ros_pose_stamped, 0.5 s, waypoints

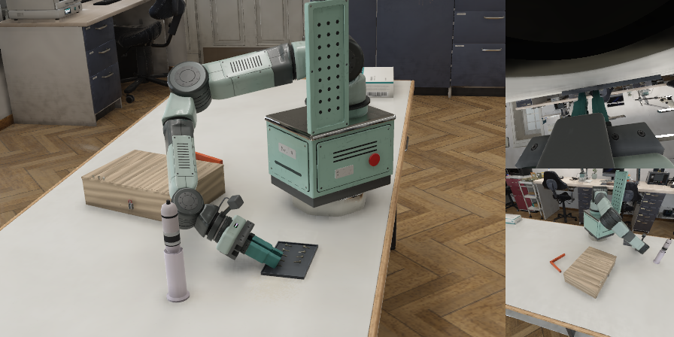R -210 303 23, -63 -62 -47, 70 -72 0, 13. Camera -1368 1002 772, 81 -46 -37, -51 -86 -5
pose: {position: {x: -0.2098, y: 0.3032, z: 0.0226}, orientation: {x: 0.795, y: 0.323, z: -0.475, w: 0.195}}
gripper: {position: 0.0131}

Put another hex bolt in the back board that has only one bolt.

pose: {position: {x: -0.2098, y: 0.3031, z: 0.0235}, orientation: {x: 0.795, y: 0.323, z: -0.475, w: 0.195}}
gripper: {position: 0.0001}
